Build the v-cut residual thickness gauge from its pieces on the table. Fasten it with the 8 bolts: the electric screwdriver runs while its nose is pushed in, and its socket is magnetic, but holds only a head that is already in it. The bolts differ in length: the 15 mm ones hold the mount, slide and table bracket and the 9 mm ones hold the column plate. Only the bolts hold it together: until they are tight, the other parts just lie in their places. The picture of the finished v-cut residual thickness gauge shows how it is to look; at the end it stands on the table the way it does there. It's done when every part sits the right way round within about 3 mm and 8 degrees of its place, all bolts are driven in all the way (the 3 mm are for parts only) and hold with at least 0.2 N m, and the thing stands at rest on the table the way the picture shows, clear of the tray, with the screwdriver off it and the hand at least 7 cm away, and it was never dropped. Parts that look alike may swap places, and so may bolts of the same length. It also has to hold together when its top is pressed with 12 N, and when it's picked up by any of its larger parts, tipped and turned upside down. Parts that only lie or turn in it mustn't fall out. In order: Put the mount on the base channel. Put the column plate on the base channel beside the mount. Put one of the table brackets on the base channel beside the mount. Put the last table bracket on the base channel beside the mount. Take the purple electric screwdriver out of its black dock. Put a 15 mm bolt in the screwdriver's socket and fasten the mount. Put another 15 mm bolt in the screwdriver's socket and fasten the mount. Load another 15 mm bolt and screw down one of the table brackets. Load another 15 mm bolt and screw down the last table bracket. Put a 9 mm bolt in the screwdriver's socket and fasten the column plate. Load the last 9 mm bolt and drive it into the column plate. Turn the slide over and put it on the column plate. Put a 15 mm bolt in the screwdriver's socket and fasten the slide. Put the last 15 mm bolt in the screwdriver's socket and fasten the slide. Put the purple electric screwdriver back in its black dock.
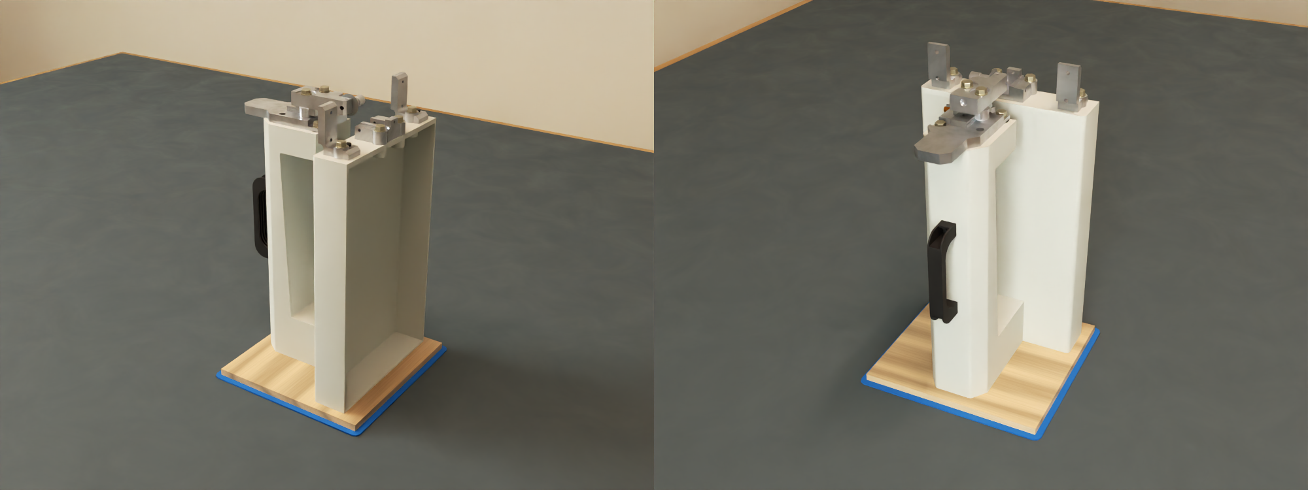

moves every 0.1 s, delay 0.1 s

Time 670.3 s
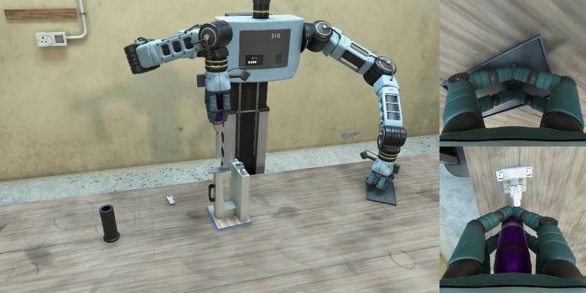C526 R500587472502600501523501403000t520494629i519505631m481510629r481490630e441554516 L649674511498600501573501569000t519505608i519495608m481494608r481506608e657581578

Lt500497498i500504497m500505497r500495497
L499496501m500506497
Lt500496498i500505496m500507496r500494496
Lt500496497m500507495r500493495
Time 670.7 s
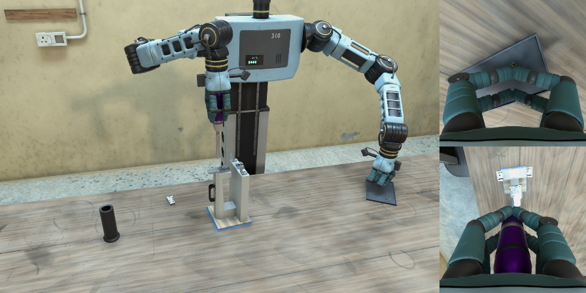C526 R500586472502600501523501403000t520494629i519505631m481510629r481490630e441554516 L649671512498600500573501569000t519505608i519495608m481494608r481506608e657581579

Li500507495m500507495r500492495
Lt500495496m500508494r500492494
Li500508494m500509494r500491494
Lt500494496m500509493r500491493
Li500509493m500510493r500490493
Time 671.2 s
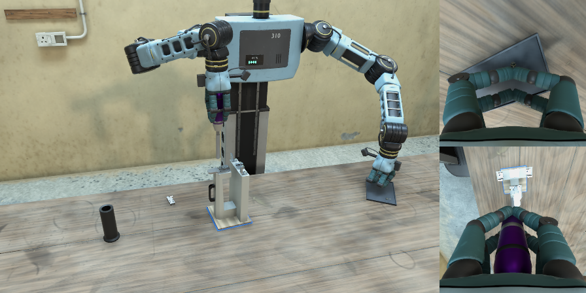C526 R500587472502600501523501403000t520494629i519505631m481510629r481490630e441554516 L649671511498600501573501569000t519505608i519495608m481495608r481505609e657581578

Lt500494495i500510492m500510492r500490492
Lm500511491r500489491
Lt500493494i500511491
hold
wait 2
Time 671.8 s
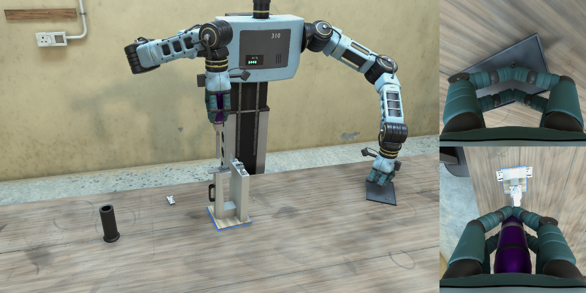C526 R500587472502600501523501403000t520494629i519505631m481510629r481490630e441554516 L649671511498600501573501569000t519505608i519495608m481495608r481505608e657581578

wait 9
R500499501500500499500 L500498501500502500500
R501499500500500497500 L499497502500504500500
R502500499501500493500 L499493502500507500500
R504501498502500488500 L497490501500512500500
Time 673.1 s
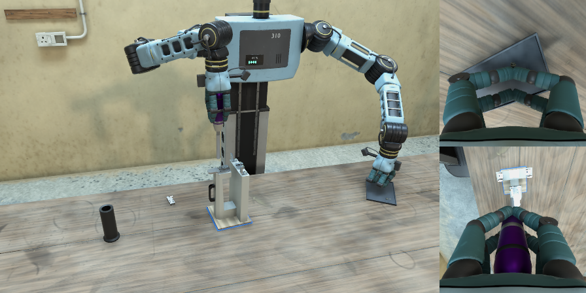C526 R500587472504600502523501403000t520494629i519505631m481510629r481490630e441555517 L649671512498600501574501567000t519505608i519496608m481495608r481505608e658580579

R507502497503500483500 L497487500499516500500
R508503496504501480500 L495484499499520500500
R509506495505500478500 L495483499500522500500
R508508495505501477500 L493483499500524501500
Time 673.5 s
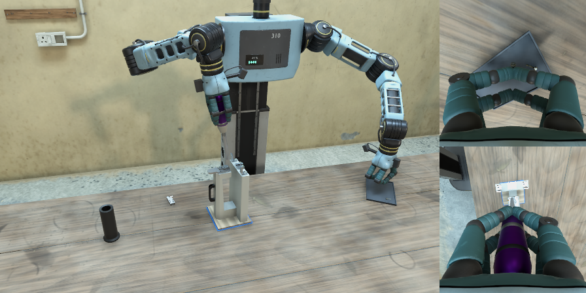C526 R503588471523597506523500403000t520494629i519505631m481510629r481490630e438557519 L648666511498600500586501551000t519505608i519496608m481495608r481505608e659578579

R508509495505500476500 L492484498500524501500
R508509496504501476500 L492484498500523501500
R508509496504500476500 L492484498500523500500
R508509496504501476500 L491484497500523500500
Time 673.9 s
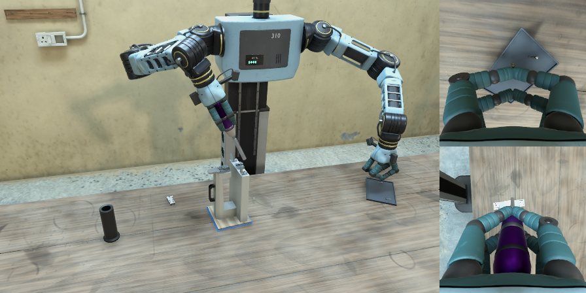C526 R507591469549587511523500403000t520494629i519505631m481510629r481490630e435562523 L645661510498600501597502525000t519505608i519496608m481495608r481505608e660576579

R508510496505500476500 L490485496500524500500e501493494
R508510496505501477500 L490486496500524500500
R508512496505500477500 L490486496500523500500
R508512496505501477500 L489485496500523500500
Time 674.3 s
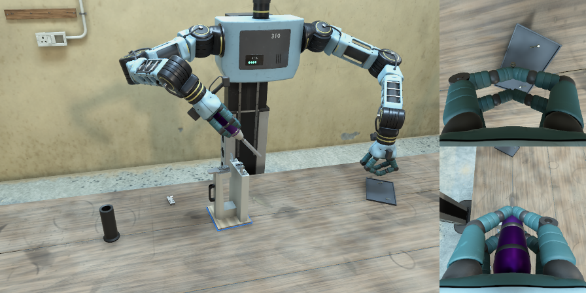C526 R511594467570569516522500402000t520494629i519505631m481510629r481490630e434567525 L641656508498600501600502497000t519505608i519496608m481495608r481505608e660574578

R507513496505500477500 L489486496500523501500
R507513497504501477500 L488486496499523501500
R507514497504500477500 L488487496500523501500
R507515498505501477500 L488487496500523500500
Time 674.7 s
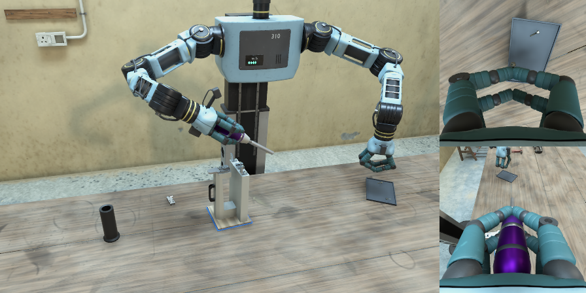C526 R514598466585549519522500402000t520494629i519505631m481509629r481490630e435572525 L638652507498600502596502473000t519505608i519496608m481495608r481505608e660573577

R507515498505500477500 L488487495500524500500
R506515499505500477500 L488488495500524500500
R507514499504500478500 L488488495500524500500
R507513500504501479500e524529499 L488488495500523500500
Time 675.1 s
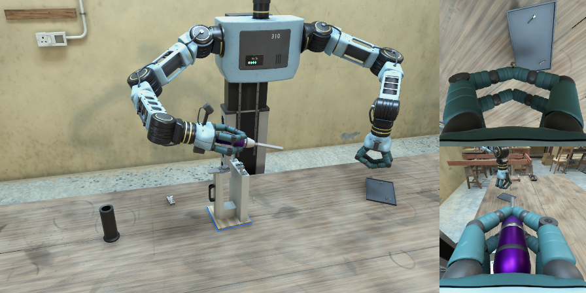C526 R516603464596520521522500402000t520494629i519505631m481509629r481490630e441583525 L633647505499600502583502444000t519505608i519496608m481495608r481505608e659572574

R509511501504501483500 L487488495499523500500
R509509503503500487500e520523501 L487488495500523501500
R509506504502500493500 L486488495500523501500
R508502504 L486488496500523500500
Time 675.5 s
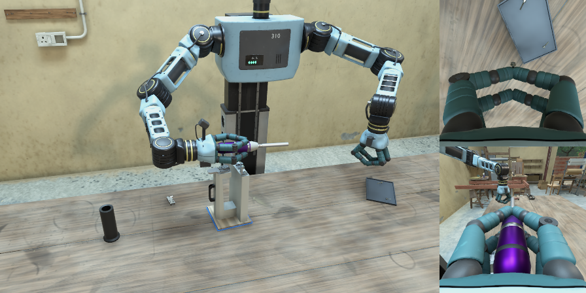C526 R519607464598499521521500402000t520494629i519505631m481509629r481490630e448591526 L629643502499600502564502423000t519505608i519496608m481495608r481505608e658572571

R505500503500500499500e507506501 L486488496500523500500
L487488496500524500500
L488489496500524501500
L488489496500523501500
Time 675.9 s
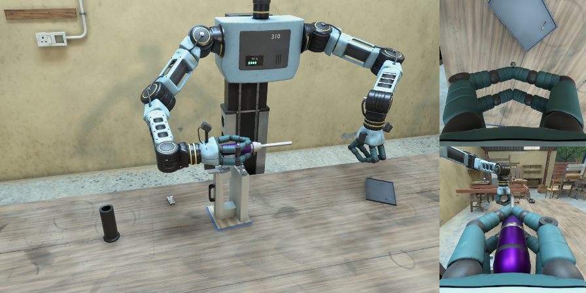C526 R521607465598497521521500402000t520494629i519505631m481509629r481490630e449592526 L624639501500600503540503408000t519505608i519496608m481495608r481505608e657571568

L487489495499523500500
L486489495499523500500
L486489495500523500500
L486489495500523500500
